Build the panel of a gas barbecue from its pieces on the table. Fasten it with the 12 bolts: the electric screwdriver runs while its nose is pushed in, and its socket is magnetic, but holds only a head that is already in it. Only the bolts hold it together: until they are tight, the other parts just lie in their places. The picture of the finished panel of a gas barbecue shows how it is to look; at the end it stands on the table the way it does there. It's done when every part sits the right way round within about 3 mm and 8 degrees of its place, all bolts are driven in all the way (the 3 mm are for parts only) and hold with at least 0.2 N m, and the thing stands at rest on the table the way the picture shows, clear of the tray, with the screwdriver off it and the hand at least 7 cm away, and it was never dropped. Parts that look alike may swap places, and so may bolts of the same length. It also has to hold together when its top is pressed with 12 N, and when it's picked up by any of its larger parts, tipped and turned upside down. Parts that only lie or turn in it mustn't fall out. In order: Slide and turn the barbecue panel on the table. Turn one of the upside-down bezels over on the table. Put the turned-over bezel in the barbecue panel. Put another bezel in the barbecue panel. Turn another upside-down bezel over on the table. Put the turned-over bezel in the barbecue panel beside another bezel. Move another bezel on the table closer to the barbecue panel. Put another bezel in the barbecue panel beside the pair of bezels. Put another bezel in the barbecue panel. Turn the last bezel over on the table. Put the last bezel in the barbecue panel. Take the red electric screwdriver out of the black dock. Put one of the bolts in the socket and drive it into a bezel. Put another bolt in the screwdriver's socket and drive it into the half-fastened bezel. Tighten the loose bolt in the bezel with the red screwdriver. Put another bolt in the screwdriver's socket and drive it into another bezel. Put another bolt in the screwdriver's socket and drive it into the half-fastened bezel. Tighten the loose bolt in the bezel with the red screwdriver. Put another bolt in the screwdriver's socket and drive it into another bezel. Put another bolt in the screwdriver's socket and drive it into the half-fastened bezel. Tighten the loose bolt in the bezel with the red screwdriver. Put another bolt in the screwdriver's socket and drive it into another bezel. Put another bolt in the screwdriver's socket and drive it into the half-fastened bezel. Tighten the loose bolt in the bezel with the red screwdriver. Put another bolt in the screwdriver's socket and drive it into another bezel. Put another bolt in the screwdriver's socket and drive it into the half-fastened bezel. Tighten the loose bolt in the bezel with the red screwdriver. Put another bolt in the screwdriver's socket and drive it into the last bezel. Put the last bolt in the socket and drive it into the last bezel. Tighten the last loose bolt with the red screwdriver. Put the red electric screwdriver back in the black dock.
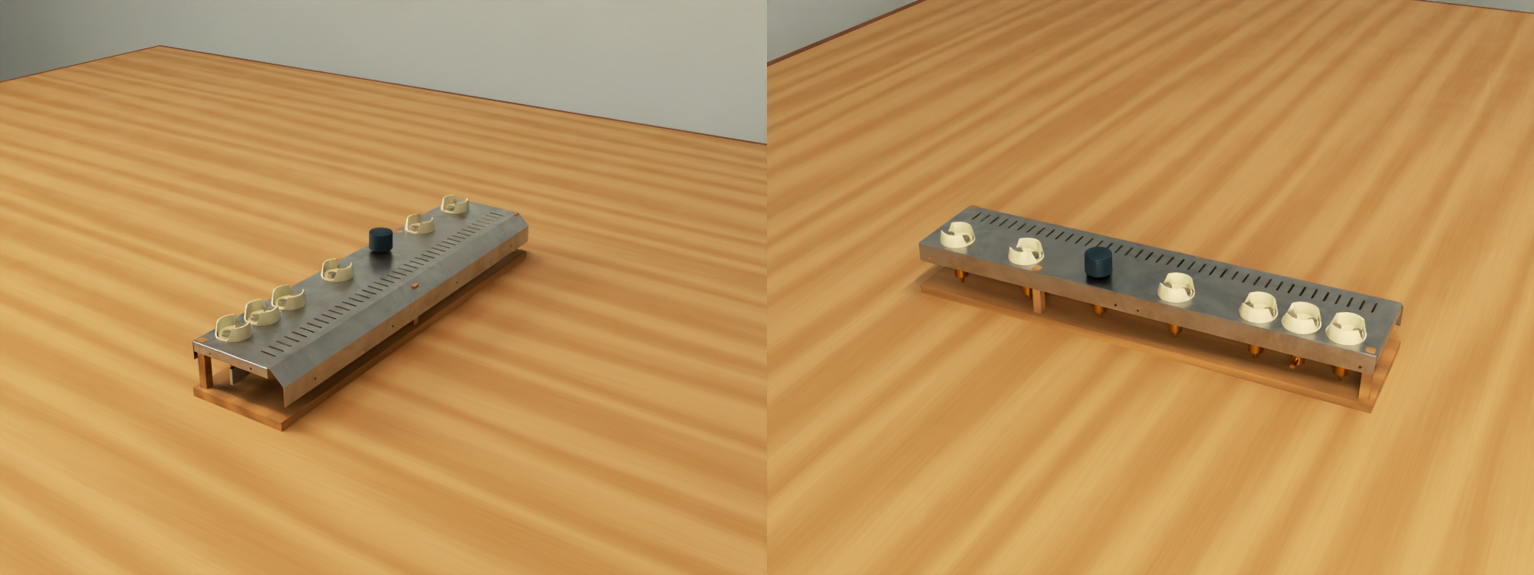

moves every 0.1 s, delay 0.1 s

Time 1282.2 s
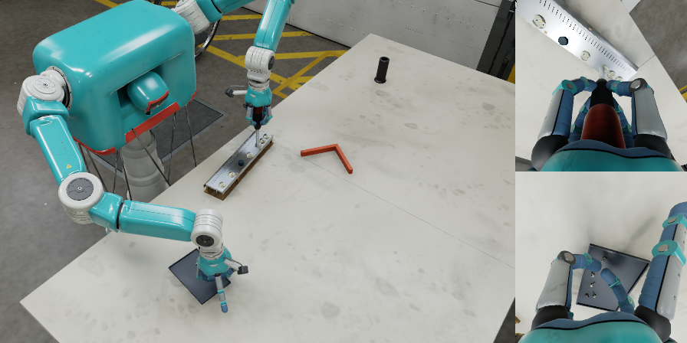C544 R479768424507600502403507477004t500491611i596500608m500509611r405500609e405702434 L504734548498600499422499562022t500519621i518500622m500483621r482500622e521639606

Lt500478486
hold
hold
hold
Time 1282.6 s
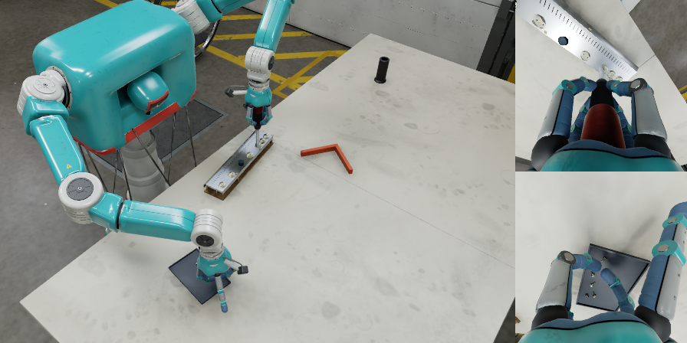C544 R479768424507600502403507477004t500491611i596500608m500509611r405500609e405702434 L504734548498600499422499562022t500519621i518500622m500483621r482500622e521639606

hold
hold
Lr533500475
hold
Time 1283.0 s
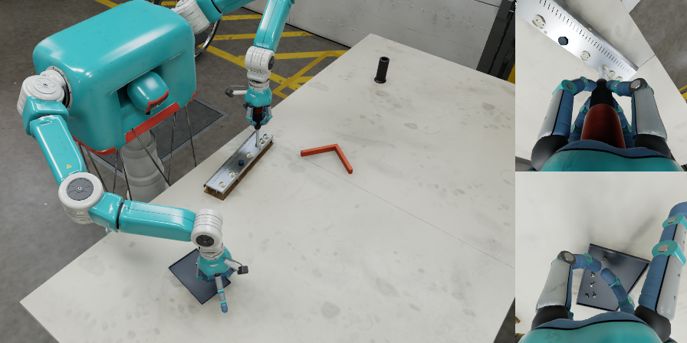C544 R479768424507600502403507477004t500491611i596500608m500509611r405500609e405702434 L504734548498600499422499562022t500519621i518500622m500483621r482500622e521639606

hold
hold
hold
hold
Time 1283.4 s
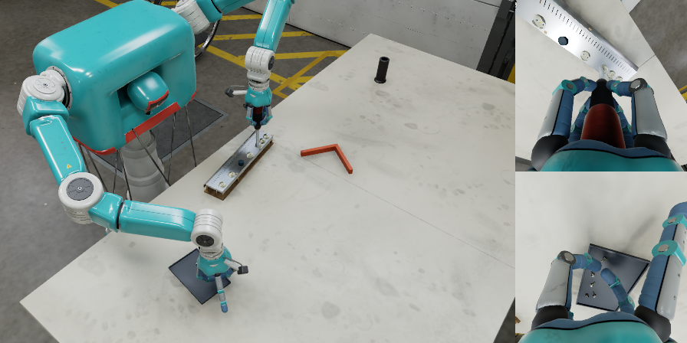C544 R479768424507600502403507477004t500491611i596500608m500509611r405500609e405702434 L504734548498600499422499562022t500519621i518500622m500483621r482500622e521639606

hold
hold
hold
Lm499529481
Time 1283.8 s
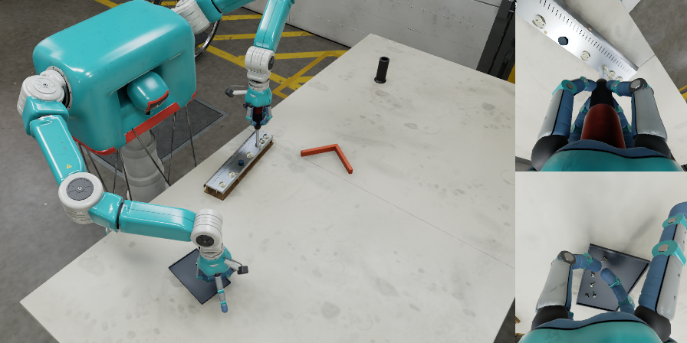C544 R479768424507600502403507477004t500491611i596500608m500509611r405500609e405702434 L504734548498600500422499562022t500519621i518500622m500483621r482500622e521639606

hold
hold
hold
hold
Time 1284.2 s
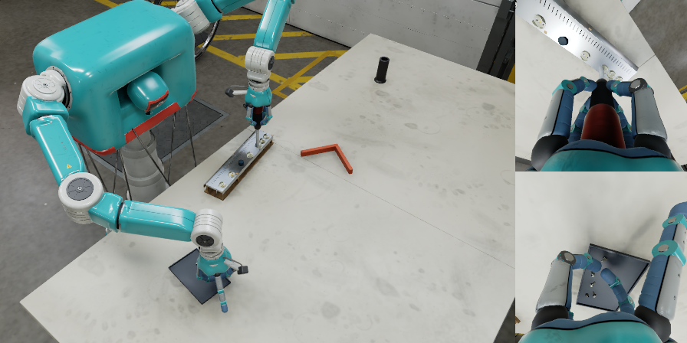C544 R479768424507600502403507477004t500491611i596500608m500509611r405500609e405702434 L504734548498600500422498562022t500519621i518500622m500483621r482500622e521639606

Lm499529481
Lm499529481
Lm499529481
Lm499529481
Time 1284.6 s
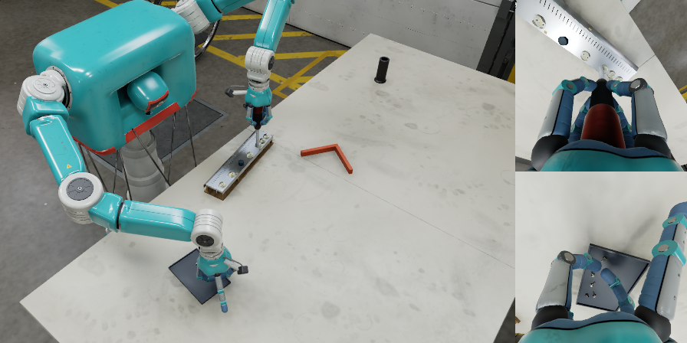C544 R479768424507600502403507477004t500491611i596500608m500509611r405500609e405702434 L504734548498600500422498562022t500519621i518500622m500483621r482500622e521639606

Lm499529481
R499499501499498501500 L500501501m499529481
R499502501499493502500 L500500501m499529481
R499504502499489504500 L501499503498500501500m499529481
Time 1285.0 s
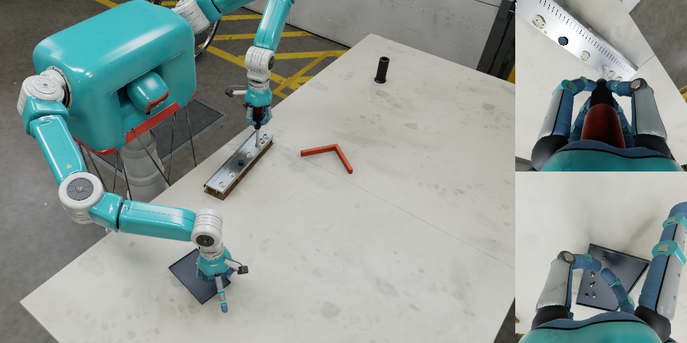C544 R479768424506600502403506475004t500491611i596500608m500509611r405500609e405702435 L504734548498600500422498563022t500519621i518500622m500483621r482500622e521639606

R498504502499488504500 L503499505497500503500i470500480m499529481
R498505501499491503500 L506500508495500506500m499529481
R498507500499496502500 L509500509493500508500m499529481
R499507501 L511500511492500509500m499529481
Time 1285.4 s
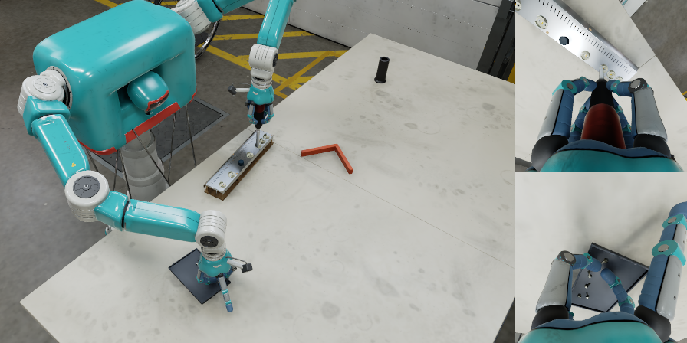C544 R478771424501600501408501461004t500491611i596500608m500509611r405500609e408702436 L505734550493600495422498563022t500519621i518500622m500483621r482500622e522641612

R499505501 L511502511491500510500m499529481
R499502499 L511503510491500510500m499529481
R500502497 L511503510492500510500m499529481
R501502496m500500501 L510504509493500509500m499529481r533500474
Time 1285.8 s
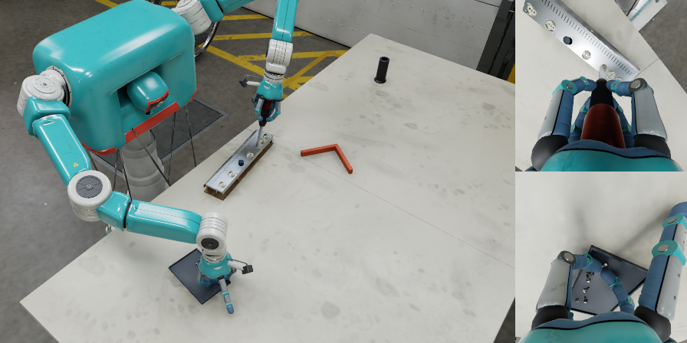C544 R478772425500600500408500460003t500492610i596500608m500509610r405500609e408703437 L509734554479596482423495563022t500519621i518500622m500483621r482500622e523648626

R501502495t500499502 L508504508494500507500m499529481
R500502494 L505502505496500505500m499529481
R497502495m500501502r501500501 L502501503m499529481
R494502495t500498502r501500501 L501500501500500501500m499529481
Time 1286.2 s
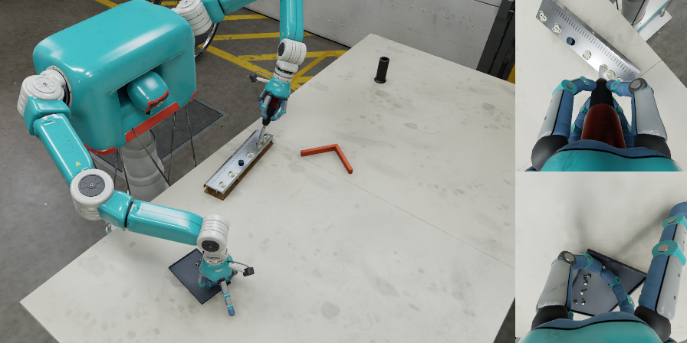C544 R479772423500600500408500460002t500492610i596500608m500508610r404500609e410703438 L512736556468591473423492564022t500519621i518500622m500483621r482500622e522653634

R492503495m500502502r501500501 L500499501
R492503496r501500500 L500497501
R492503495 L500493501
R493506496m500503502r502500501 L501489501
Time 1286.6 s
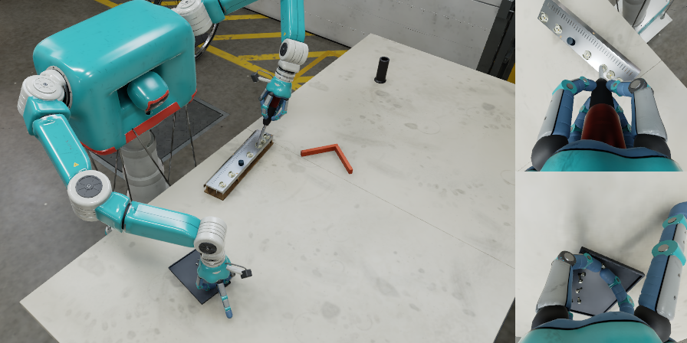C544 R477772421500600501408500460002t500492611i596500608m500507611r404500608e408703437 L513736557467590472423492564023t500519621i518500622m500483621r482500622e522653635

R495511498t500498502r498500498 L502485501
R496513499t500503501m500497501 L503482500e496493503
R496513498 L504479496499500501500
R497512498r498500498 L505479488498500503500
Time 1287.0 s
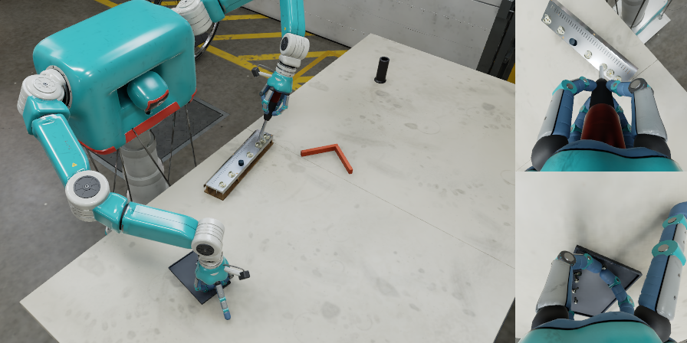C544 R476773421501600500408501460000t500493609i596500608m500506609r406500610e407703437 L514731558467590473423492564022t500519621i518500622m500483621r482500622e521651637

R497512498t500499501m500500501r499500499 L505480480496500505500
R497512497t500502499i497500502m500495497r501500501 L505482472494500507500
Rt500505496i495500505m500490493r504500503 L506484466493500508500
R498510497t500506497i495500504r506500505 L507486462493500508500
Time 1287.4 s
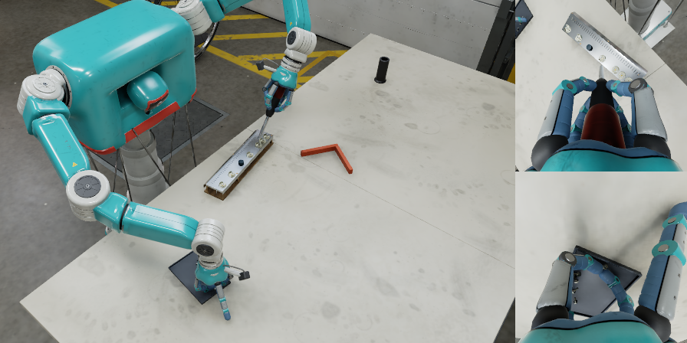C544 R476773420501600501408501460000t500494608i595500609m500506608r405500610e408703437 L515723550461586467424490564022t500519621i518500622m500483621r482500622e522651633

R498510496i495500504r508500506 L507488459492500509500e510507472
Ri495500504r509500507 L506490459492500509500
R498510496i495500504 L506493459492500509500
R498510496i495500504r509500507 L506496462492500509500e510523476
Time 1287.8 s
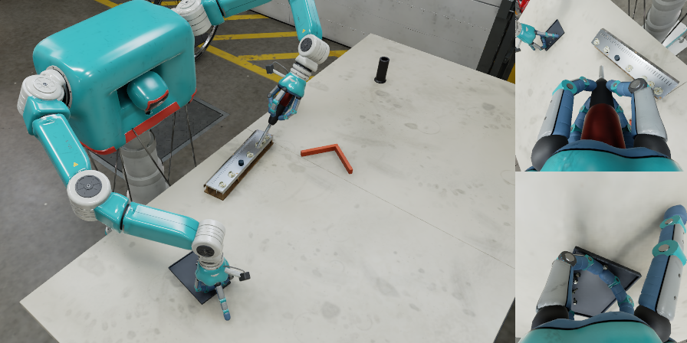C544 R476773420500600501408501460000t500494608i593500611m500506608r406500611e408703437 L518718533450576458426488566022t500519621i518500622m500483621r482500622e526654621

R498510496 L505497466493500508500e509527480
R498509496i495500504e500506501 L503498474495499506500e506524485
R498507496i495500504 L502499482497499503500
R498505496 L501499490498500502500
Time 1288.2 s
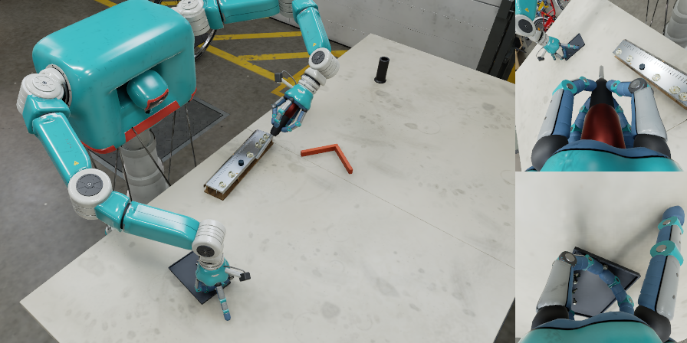C544 R477773420500600501408501460000t500494608i592500612m500506608r406500611e409703437 L519717519442565451427486567022t500519621i518500622m500483621r482500622e530665612

R498503496i493500505m500490493 L501497495
R498501497
R498498497t500506495 L500498500500499499500
R498495498
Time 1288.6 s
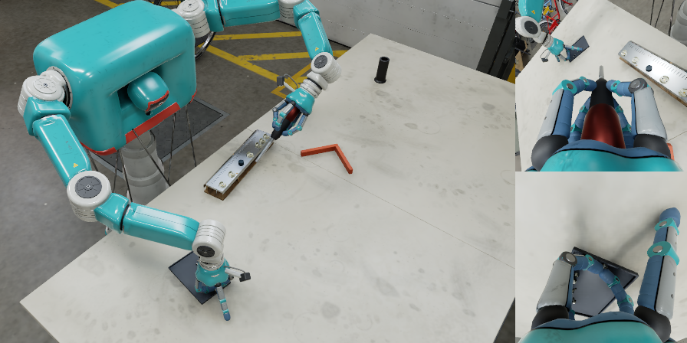C544 R477773419500600501409500460000t500494609i590500614m500505609r408500612e408703437 L520717516440563450428486568022t500519621i518500622m500483621r482500622e530667610

R498491498i494500504
R499487499i495500503
R500485500i496500503
R499488501i496500502
